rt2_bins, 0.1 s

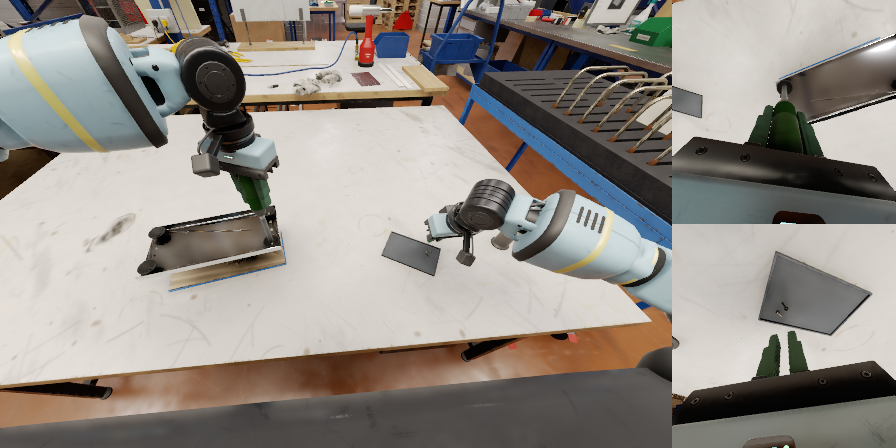R 537 -297 62, 36 1 -93, -4 100 0, 12. L 528 124 242, 0 -1 -100, 40 92 -1, 31. Base. Camera 194 -6 541, 65 -5 -76, -8 -100 0

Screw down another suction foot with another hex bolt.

0 128 128 128 128 128 128 227 128 128 128 128 128 128 253 128 128 128
